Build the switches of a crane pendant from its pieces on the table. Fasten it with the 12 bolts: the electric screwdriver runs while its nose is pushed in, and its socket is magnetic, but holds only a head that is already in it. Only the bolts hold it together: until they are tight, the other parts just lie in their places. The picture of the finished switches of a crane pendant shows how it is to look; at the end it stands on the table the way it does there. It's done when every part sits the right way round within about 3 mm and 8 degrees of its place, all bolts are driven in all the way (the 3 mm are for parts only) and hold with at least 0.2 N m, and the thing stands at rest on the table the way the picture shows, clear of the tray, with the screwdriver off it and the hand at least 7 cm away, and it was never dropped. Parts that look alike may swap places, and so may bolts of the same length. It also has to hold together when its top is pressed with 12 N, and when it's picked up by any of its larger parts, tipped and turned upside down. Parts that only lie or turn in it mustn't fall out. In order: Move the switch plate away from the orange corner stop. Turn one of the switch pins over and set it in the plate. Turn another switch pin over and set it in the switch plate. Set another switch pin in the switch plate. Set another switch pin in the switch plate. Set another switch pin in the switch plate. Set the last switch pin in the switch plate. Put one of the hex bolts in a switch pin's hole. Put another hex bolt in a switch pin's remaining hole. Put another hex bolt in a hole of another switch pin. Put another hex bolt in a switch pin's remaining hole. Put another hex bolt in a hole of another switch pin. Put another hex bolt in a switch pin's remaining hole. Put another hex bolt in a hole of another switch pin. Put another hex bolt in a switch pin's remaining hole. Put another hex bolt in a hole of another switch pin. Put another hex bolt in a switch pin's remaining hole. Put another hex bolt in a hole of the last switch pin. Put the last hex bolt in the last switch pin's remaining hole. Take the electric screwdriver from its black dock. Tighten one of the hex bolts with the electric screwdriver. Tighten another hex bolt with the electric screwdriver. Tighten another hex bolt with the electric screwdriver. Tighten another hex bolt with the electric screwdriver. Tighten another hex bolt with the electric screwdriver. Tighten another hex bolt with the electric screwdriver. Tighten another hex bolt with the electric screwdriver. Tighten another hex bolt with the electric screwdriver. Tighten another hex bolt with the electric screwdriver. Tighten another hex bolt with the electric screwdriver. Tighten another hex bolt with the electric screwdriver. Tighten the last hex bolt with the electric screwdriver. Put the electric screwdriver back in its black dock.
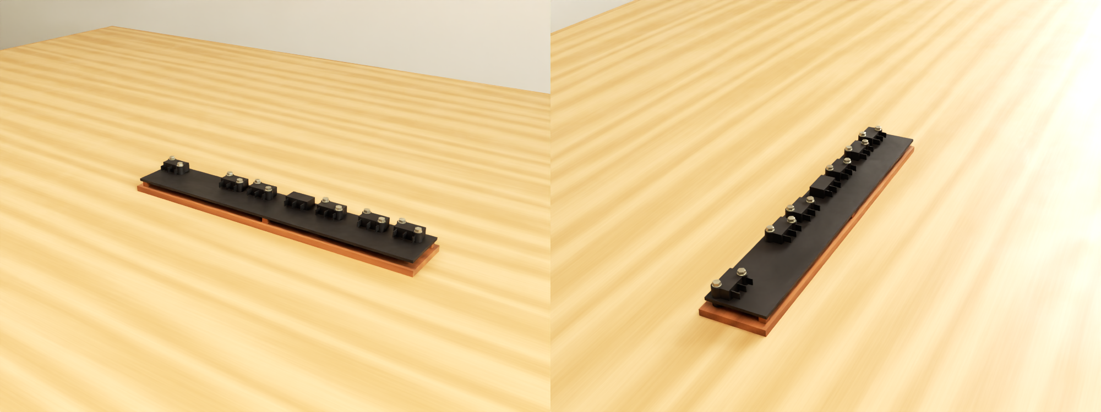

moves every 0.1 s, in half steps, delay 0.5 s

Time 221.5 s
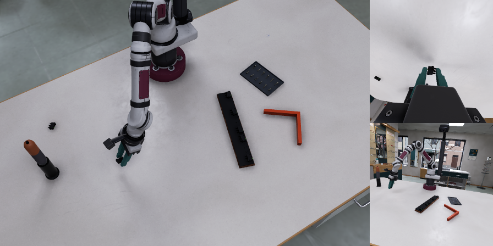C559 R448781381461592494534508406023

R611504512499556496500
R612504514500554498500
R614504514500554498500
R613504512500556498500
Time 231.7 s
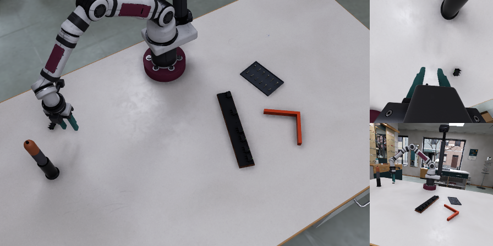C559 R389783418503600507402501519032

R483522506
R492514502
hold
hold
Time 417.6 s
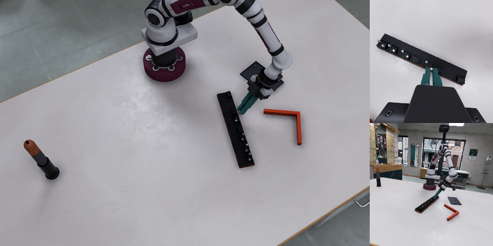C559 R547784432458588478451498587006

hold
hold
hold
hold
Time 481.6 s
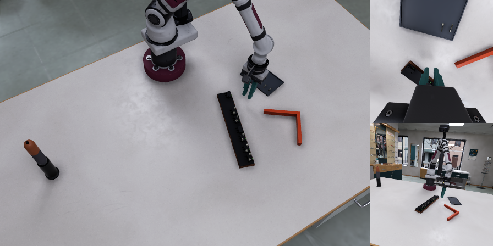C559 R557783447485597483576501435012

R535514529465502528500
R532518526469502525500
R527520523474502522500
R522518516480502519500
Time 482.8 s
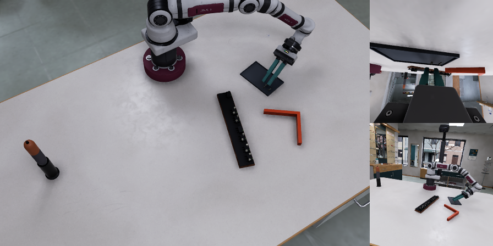C559 R577788465441548435573497432012

hold
hold
hold
hold
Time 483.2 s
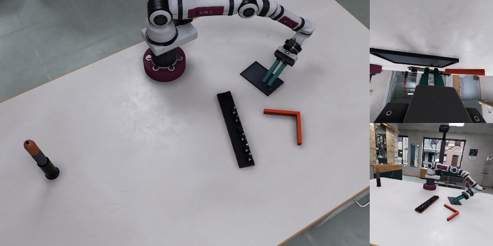C559 R577789465441547435573497432012

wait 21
R500504500
R498510500
R498510500
R500508502
R500506502
R500504500
hold
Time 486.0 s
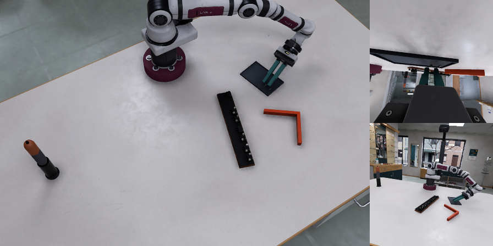C559 R577790465441548435573497432012

hold
R500500500500498500497
hold
hold
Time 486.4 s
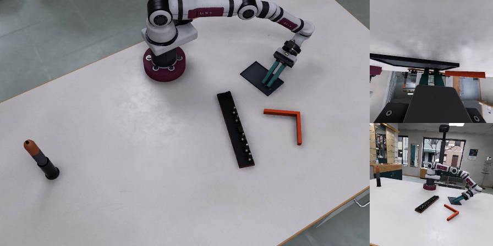C559 R577791465441547435573497432012

R500500500500502500497
hold
hold
hold
hold
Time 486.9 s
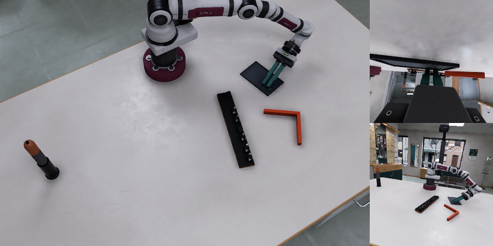C559 R577791465441547434574497432008

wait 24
R498496500502498502500
R498490498505498503500
R493486497514498507500
R487486497523498509500
R484486493533496511500
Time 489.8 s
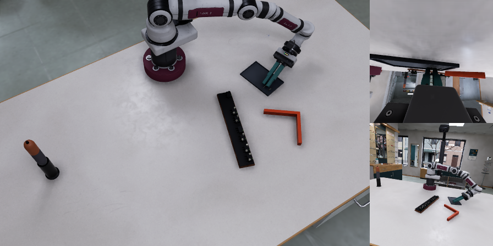C559 R577791465441547435573497432006

R482486492540496514500
R477486489547496510500
R475486487553496507500
R471486488554498503500
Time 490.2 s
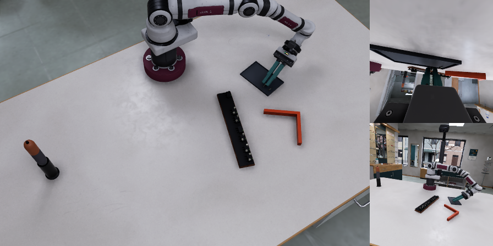C559 R575789464440552440574510434006

R471488488554500496500
R468488486555504490500
R468490485552506484500
R468490485549508479500
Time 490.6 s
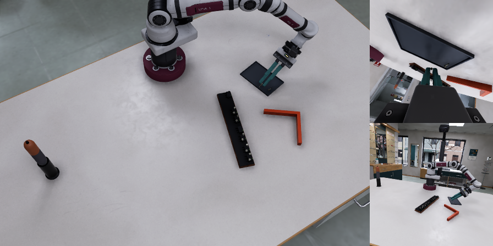C559 R571787462438565456575534443006

R468490485548510475500
R466490485545512470500
R464492485540516467500
R460492484533522464500
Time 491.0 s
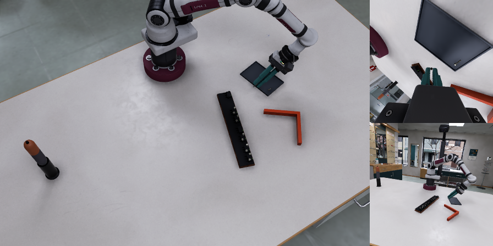C559 R564785458443581486577548458006

R458494485526526461500
R456496485520528459500
R453498484511532459500
R454500486502532465500
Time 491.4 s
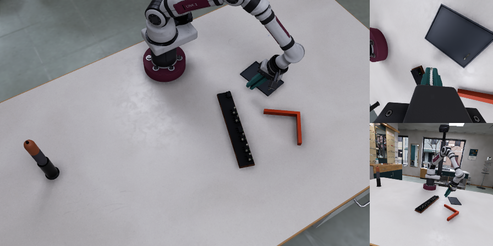C559 R557783455462591518584542466006

R456500487496532472500
R463502490494526481500
R472506492491518488500
R483508496492510492500
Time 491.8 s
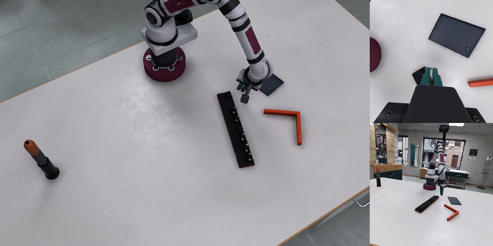C559 R547783451497593537586521453006

R489510498495506495500
R496512499498504498500
R500510500
R500506500
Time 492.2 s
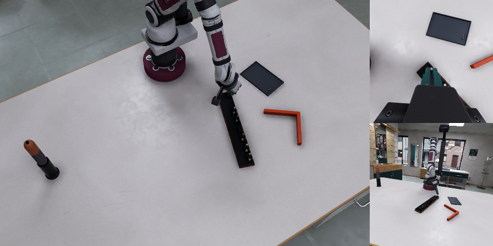C559 R539783448520593531577505437006

R500502500
hold
hold
hold
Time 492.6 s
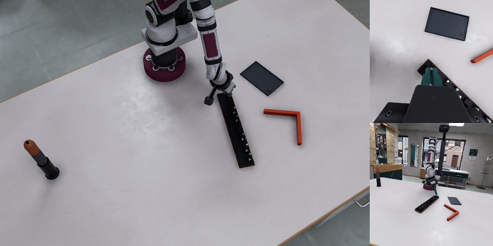C559 R537785448523593528575501434006

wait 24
R500502500
R498506498
R498506498
R500504498
R500504500
hold
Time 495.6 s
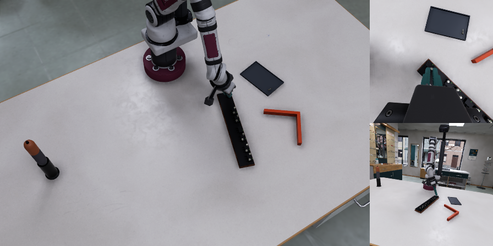C559 R537785448523593528575501434006

R500502500
R500504500
hold
R500504500
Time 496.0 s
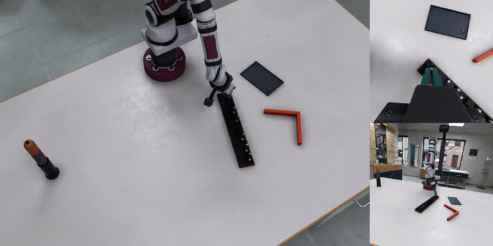C559 R537787448523593528575501434006

hold
R500502500
R500502500
R500504500
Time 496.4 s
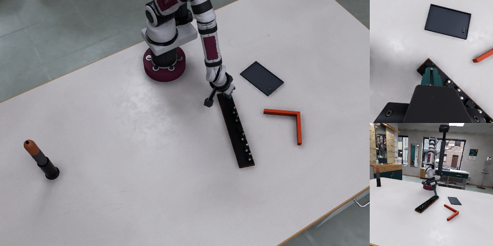C559 R537787448523593528575501434006

hold
hold
hold
hold
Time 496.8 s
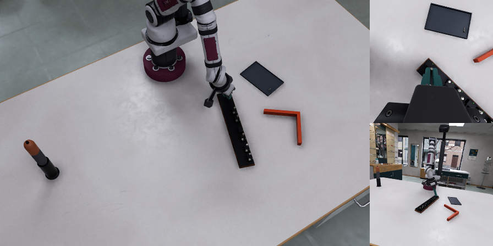C559 R537788448523593528575501434006

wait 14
R500502500
R500504500500500500506
hold
hold
hold
hold
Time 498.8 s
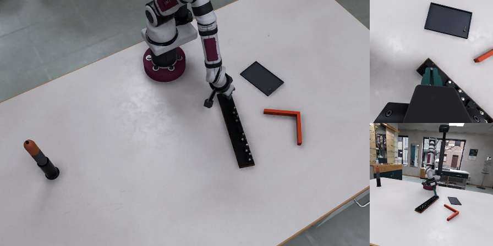C559 R537788448523593528575501434006

R500492500
R502482500
R513472503498500500500
R526466509496500499500
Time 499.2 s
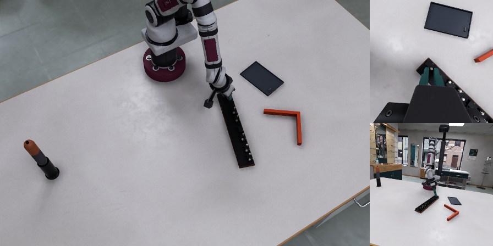C559 R537789448523593528575501434012

R548468514493500495500
R569474518490502492500
R587484522492506493500
R598492526499508496500
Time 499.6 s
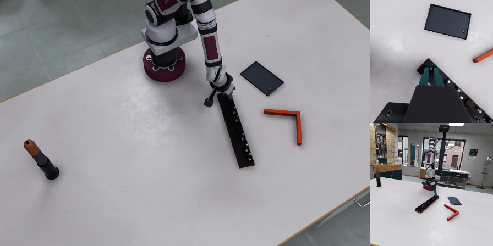C559 R538785448523594527575501434012

R602506527503510497500
R602518527506512499500
R589528523507512503500
R572536519507512505500
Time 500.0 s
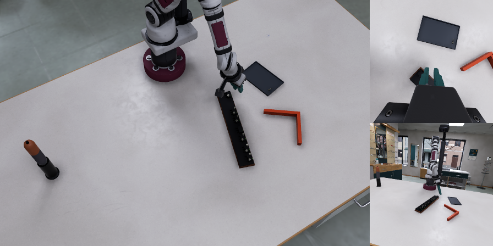C559 R552780452526594521574495433012

R550536514505510503500
R531534510
R517526504502504498500
R506518501
